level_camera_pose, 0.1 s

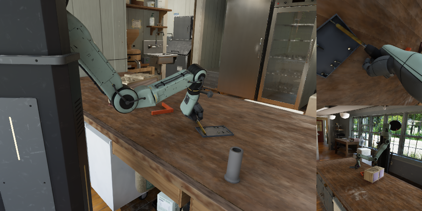R 221 403 1013, 59 66 46, -74 67 -1, 0, tips 44 76 123, 27 49 78, 7 48 78, -13 45 71. Base. Camera 425, 1 32 95, 100 -2 0
R555601503559566546426567499000t500500500i500500500m500500500r500500500 B500500500

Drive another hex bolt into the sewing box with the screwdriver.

R554600504556568547424565498000t499502499i501507492m500508494r500505495
